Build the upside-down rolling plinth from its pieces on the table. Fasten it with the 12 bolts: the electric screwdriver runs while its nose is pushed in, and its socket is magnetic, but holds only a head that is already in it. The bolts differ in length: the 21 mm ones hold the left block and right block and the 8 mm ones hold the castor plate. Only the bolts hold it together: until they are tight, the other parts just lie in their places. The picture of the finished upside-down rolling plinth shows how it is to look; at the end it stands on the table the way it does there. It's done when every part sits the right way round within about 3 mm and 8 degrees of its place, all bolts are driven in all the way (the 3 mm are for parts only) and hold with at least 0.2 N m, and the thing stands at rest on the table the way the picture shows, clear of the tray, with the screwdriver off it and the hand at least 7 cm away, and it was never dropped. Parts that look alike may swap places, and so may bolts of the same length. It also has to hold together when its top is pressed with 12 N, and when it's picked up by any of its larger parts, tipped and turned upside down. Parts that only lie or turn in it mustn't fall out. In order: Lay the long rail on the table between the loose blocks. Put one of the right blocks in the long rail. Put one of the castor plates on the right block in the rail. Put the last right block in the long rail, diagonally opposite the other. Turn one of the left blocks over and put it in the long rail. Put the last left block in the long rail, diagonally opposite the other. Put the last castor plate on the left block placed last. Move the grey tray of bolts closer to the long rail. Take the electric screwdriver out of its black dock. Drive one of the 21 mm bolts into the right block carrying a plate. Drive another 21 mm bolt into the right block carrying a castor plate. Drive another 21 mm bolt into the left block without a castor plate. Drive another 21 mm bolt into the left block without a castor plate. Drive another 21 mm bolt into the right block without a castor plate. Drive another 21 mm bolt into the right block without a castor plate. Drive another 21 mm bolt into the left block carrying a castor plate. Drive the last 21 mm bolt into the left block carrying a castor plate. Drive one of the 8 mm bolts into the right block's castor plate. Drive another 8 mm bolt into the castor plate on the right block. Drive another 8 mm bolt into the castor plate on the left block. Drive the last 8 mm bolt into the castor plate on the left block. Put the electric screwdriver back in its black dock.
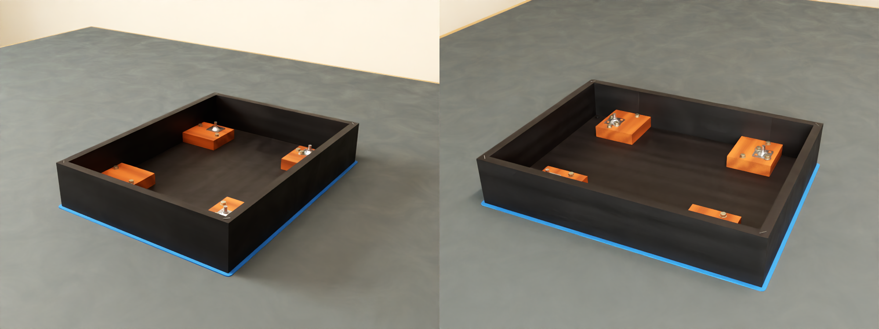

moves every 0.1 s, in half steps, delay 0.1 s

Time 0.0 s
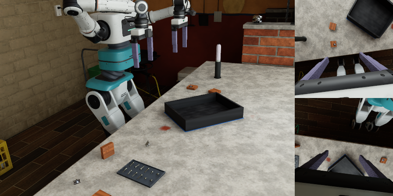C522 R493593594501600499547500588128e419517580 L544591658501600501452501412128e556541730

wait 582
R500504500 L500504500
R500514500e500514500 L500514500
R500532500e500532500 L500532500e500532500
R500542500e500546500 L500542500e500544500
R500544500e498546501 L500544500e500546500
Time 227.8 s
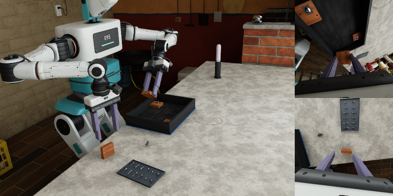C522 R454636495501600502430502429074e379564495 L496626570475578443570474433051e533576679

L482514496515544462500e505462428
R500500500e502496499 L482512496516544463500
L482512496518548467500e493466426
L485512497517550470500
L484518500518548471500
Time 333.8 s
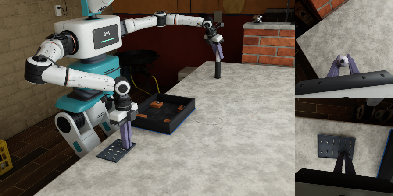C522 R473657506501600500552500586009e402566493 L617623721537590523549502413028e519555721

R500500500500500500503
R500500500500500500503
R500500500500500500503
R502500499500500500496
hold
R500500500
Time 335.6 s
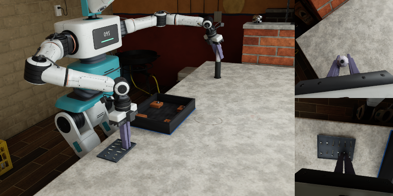C522 R472657506501600500552500586006e401566493 L617623721537590523549502413028e519555721

hold
hold
hold
hold
hold
hold
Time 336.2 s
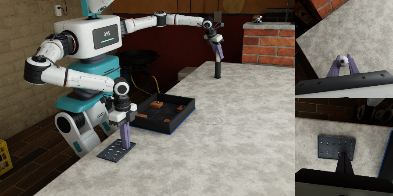C522 R472657506501600500552500585001e401566493 L617623721537590523549502413028e519555721

hold
hold
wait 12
R501498502 L501496497
R501490502 L502490499
R503482501501502497500 L502478499
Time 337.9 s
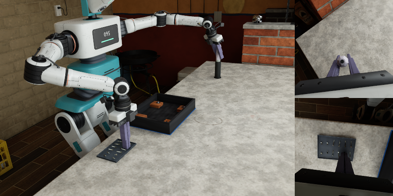C522 R472657506501600500552500586002e401566493 L617623721537590523549502413028e519555721

R503478501503506496500 L500464500
R505478504509512495500 L497450502
R505480509514518492500 L497440502
R506484515518524487500 L497430502
R509490520522528485500 L498424501500498500500
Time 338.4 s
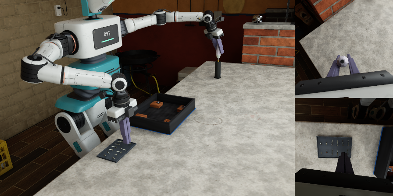C522 R473651508507600507561490579002e395565493 L617610721537590523549502413028e518552722

R512492521526532485500 L498426497
R512492521529536486500 L494434490500496500500
R513492523530536488500 L485448477500488500500e499476494
R513492523533534489500 L470462464500478500500
R514492520534532490500 L453478446500468500500
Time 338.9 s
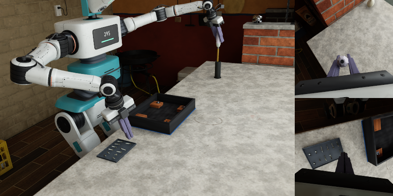C522 R476649514524593527579465550002e386566494 L614593718536590525555501417028e518546720

R514492520534532490500 L446488432500460500500
R512492521535532492500 L442494425500456500500
R510490522538530495500 L441496423498456501500
R511490524539528496500 L436498423499454503500
R512490521539526496500 L434498420499454503500e519480460
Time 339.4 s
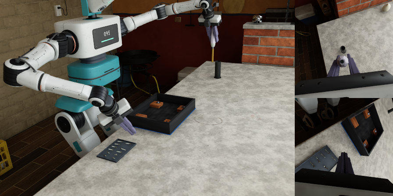C522 R480647520542578547586449509002e381568495 L598590698524590537583500444028e521543715

R511490519540524498500 L433498414498454501500
R510490517541524500500 L434498411498454501500e518474446
R509490520541522500500 L437506414499454503500e514464439
R509488520542522501500 L441506416498454501500
R511486519545520502500 L439506417498454501500e511472441
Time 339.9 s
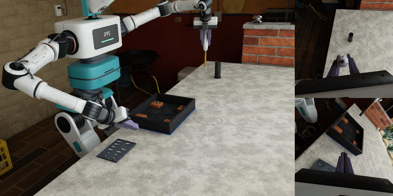C522 R482644526555556562583453469002e379572496 L581591675506590543599501485028e526536700

R510488517545516502500 L435508417498454501500
R507488517545514502500 L436504415498454501500e506480441
R505488518546514504500e513520502 L434504416498454501500e502474439
R507488517545512507500 L434500416500454500500
R510488517541508504500 L434498416498454501500
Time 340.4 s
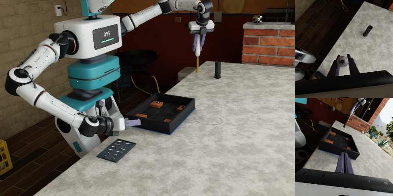C522 R485641531564529572577477441002e382578496 L563592652487590541596500529028e527530684

R511490519537506504500 L434498416498454501500
R513492518530504504500 L435498413498454501500e500494454
R511496515520502503500 L436498410498454501500
R510498513512502500500 L438496411498454501500
R508500509 L439498413498456501500
